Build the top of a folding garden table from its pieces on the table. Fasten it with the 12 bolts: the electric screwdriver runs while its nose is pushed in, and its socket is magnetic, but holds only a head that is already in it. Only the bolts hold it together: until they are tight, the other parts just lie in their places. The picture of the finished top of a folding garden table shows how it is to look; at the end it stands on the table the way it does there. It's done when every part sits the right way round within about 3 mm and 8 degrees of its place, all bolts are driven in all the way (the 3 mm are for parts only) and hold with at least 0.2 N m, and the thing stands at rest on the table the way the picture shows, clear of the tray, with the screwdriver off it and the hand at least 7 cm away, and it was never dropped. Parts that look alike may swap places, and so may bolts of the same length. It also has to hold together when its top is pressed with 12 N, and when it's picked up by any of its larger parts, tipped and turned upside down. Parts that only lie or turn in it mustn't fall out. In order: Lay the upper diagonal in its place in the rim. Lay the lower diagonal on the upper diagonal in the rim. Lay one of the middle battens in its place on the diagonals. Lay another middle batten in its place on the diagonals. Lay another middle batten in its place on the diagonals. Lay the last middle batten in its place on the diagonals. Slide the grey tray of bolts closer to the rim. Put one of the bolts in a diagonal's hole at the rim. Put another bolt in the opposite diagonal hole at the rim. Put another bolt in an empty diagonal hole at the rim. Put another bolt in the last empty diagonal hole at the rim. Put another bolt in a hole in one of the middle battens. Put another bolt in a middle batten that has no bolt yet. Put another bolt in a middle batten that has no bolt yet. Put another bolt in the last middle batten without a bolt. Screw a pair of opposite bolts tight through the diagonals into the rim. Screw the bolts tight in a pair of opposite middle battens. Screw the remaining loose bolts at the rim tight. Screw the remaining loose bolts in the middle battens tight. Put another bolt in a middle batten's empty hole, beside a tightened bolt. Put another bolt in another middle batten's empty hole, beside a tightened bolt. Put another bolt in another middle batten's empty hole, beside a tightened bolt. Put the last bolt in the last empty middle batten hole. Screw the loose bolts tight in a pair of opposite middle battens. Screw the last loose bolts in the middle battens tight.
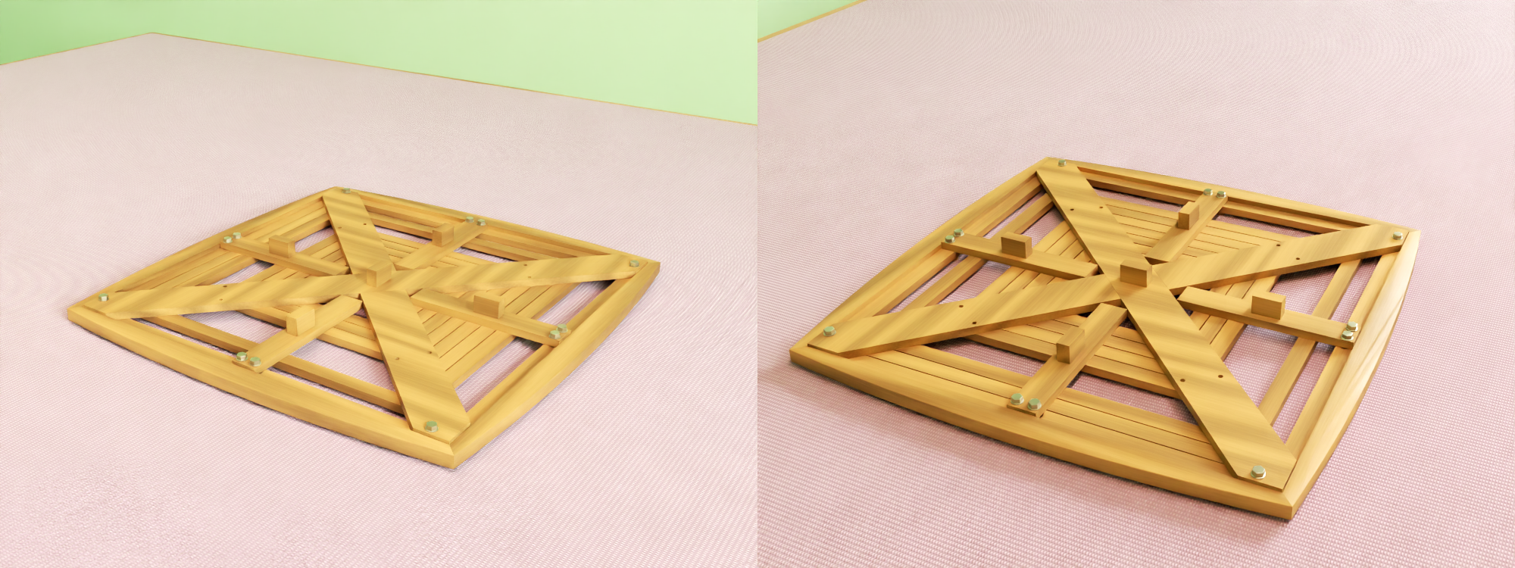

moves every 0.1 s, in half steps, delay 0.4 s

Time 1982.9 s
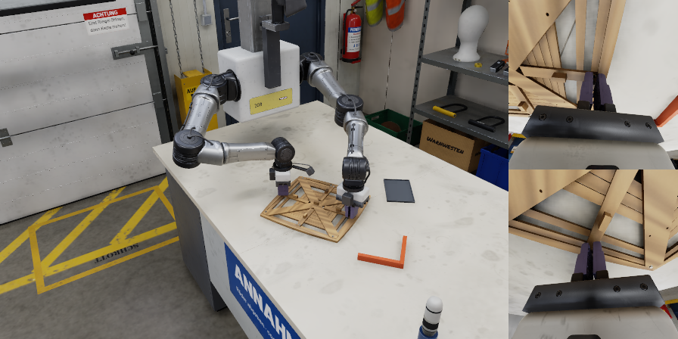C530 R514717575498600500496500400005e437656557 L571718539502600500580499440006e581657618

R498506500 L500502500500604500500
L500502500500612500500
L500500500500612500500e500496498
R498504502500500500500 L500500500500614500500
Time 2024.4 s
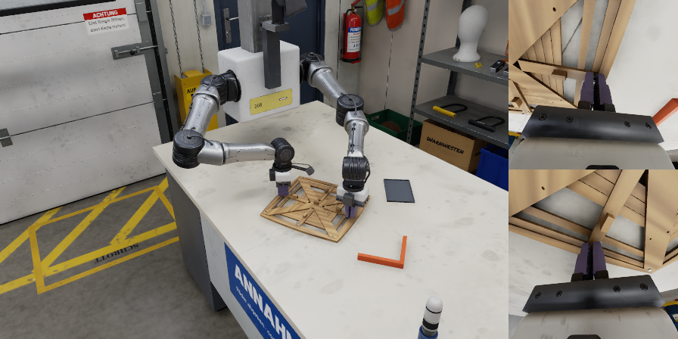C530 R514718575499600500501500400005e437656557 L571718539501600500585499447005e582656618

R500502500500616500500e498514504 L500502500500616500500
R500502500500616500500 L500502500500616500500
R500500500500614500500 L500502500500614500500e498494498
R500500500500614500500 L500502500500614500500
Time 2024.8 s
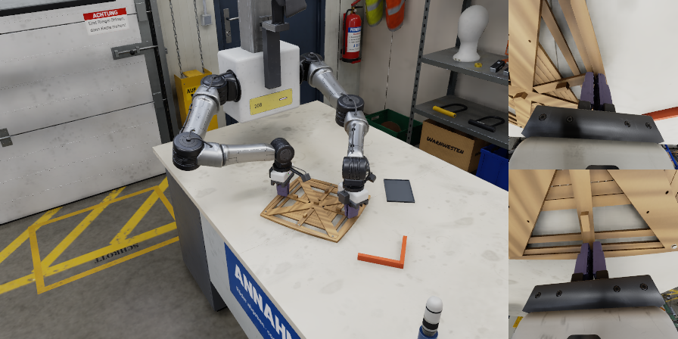C530 R514718576499600501444500417005e436659558 L571718539501600499540499408005e582657618

R500500500500616500500 L500500500500614500500
R500500500500616500500 L500500500500614500500
R500500500500614500500 L500500500500614500500
R500500500500614500500 L500500500500614500500
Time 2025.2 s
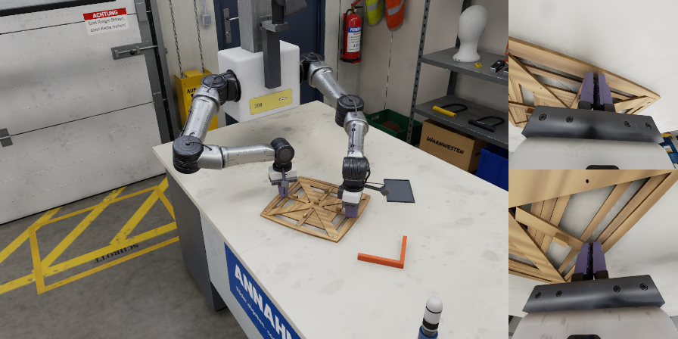C530 R515718576500600501400500490005e436663559 L572718538500600499455499411005e581657618

R502500500500614500500e498516504 L500500500500614500500e500494498
R502500500500616500500 L500500500500614500500
R500500500500616498500 L500500500500614500500
R500500500498616500500 L500500500500614500500
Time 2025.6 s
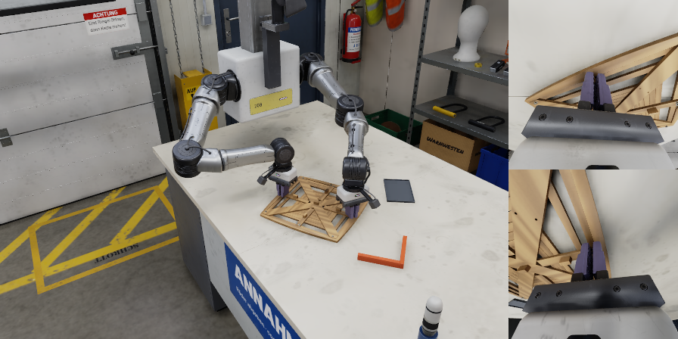C530 R516718576500600501429499571005e435668560 L572718537499600499403499477005e581657618

R500500500500614500500 L500500500500616500500
R500500500500614500500 L500500500500616500500e500494500
R500500500500616500500 L500500500500614500500
R500500500500616500500 L500500500500614500500
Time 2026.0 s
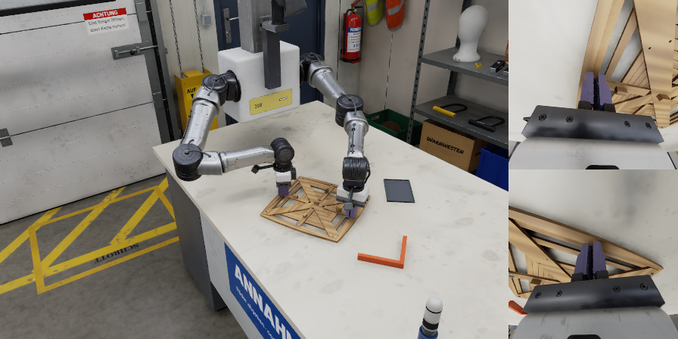C530 R516718576501600501509499600005e435672562 L571719537498600500420498560005e581657618

R500500500500614500500e500520510 L500500500500614500500
R500500500500614500500 L500500500500614500500
R500500500500616500500 L500500500500614500500
R500500500500604500500 L500500500500604500500
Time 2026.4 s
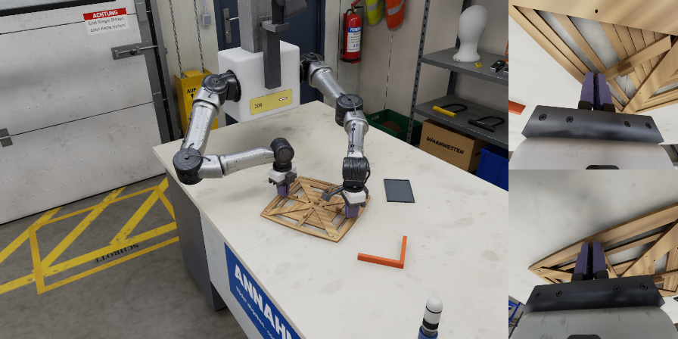C530 R516718575501600500583500556005e434677564 L571719537499600502494498600005e581656617

R502500500500562500500 L500500500500562500500
R500500500500520500512 L500500500500520500512
R500498500500502500500 L500498500
hold
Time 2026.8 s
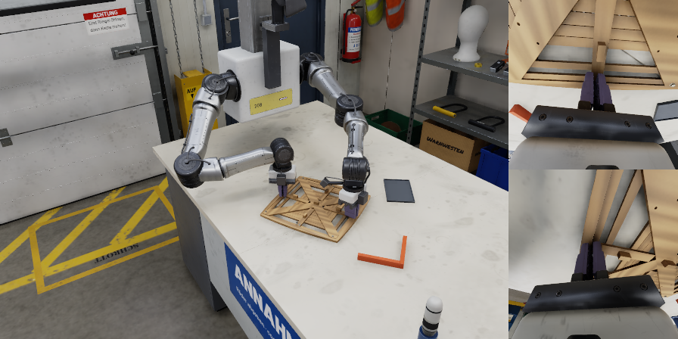C530 R515718574500600499596500472005e434683567 L570719538500600502573498568005e581657617

hold
R500500500500488500500 L500498500500488500500
R500500500500446500500 L500500500500446500500e502494500
R500500500500406500500 L500500500500406500500
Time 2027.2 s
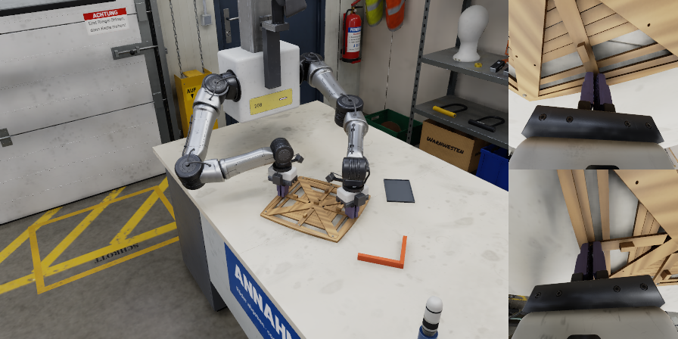C530 R515718574500600499585500447005e435685568 L570719538501600502589498546005e581657618

R500500498500388500500 L500500498500390500500
R500498500500386500500e500466486 L500500500498386500500
R500500500500386500500 L500500500500386500500
R502500500500386500500 L500500500500386500500
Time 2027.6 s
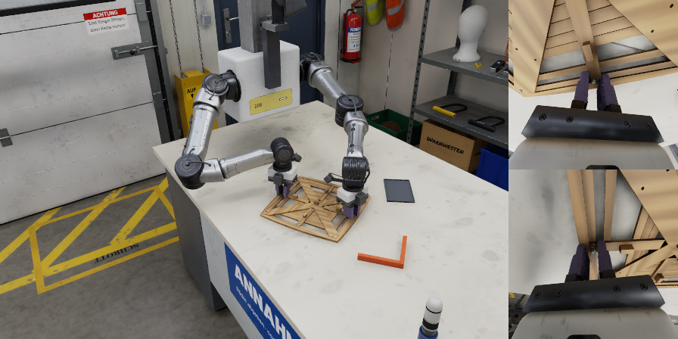C530 R515718574500600499593500463017e435683567 L570718538501600502579498561017e581656617

R500500500500386500500 L498500500500386500500e502496500
R498498500500386500500 L500500502500386500500
R500500500500386500500 L502500500500386500500
R500500500500386500500 L500500500500386500500
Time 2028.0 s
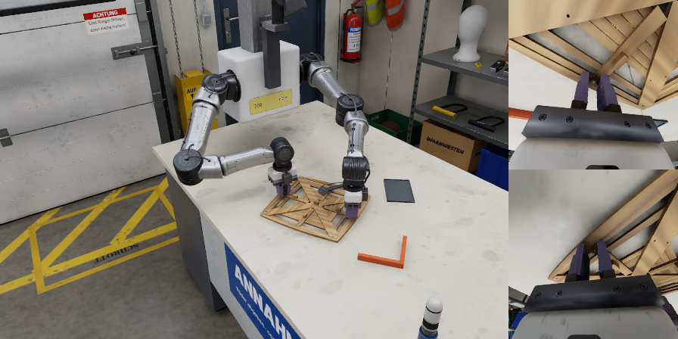C530 R516718575501600499589500546017e435677564 L571718537499600501506499600017e581657618

R500500500500386500500 L500500500500386500500e498498500
R500500502500386500500 L500500500500384500500
R500500500500386500500 L500500500500384500500
R500500500500386500500 L500502500500386500500
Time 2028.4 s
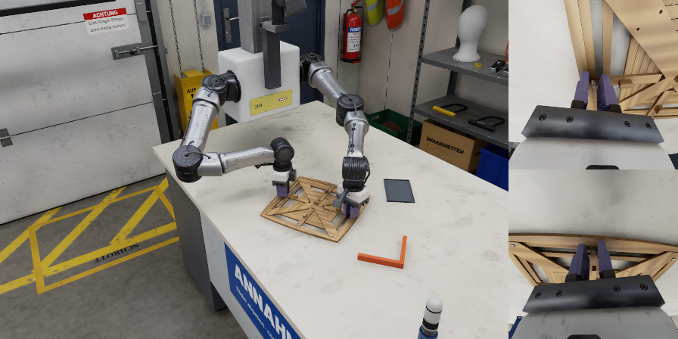C530 R516718575501600500522500598017e435673562 L571718537499600500427499569017e582657618

R500498500500386500500 L500500500500386500500e502496500
R500500500500386500500e504474492 L500500500500386500500
R500500498500386500500 L502498500500386500500
R500500498500386500500 L500498500500386500500
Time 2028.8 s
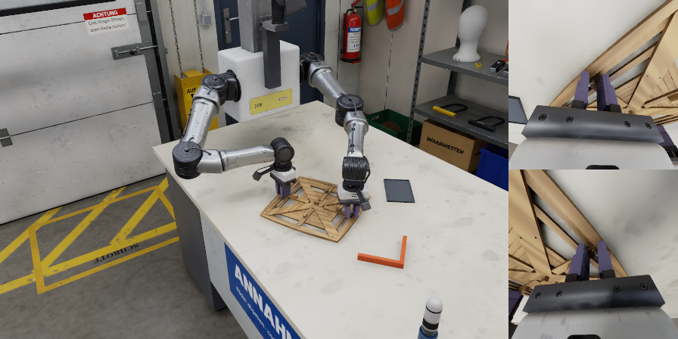C530 R516718576501600501431500572017e435667560 L572718537499600499403499477017e581657618

R500500500500386502500 L500502500500386500500
R500498502500386502500 L500502500500386500500
R500500500500384500500 L500500500500386500500
R500500500500384500500 L500498500500386500500e506494500
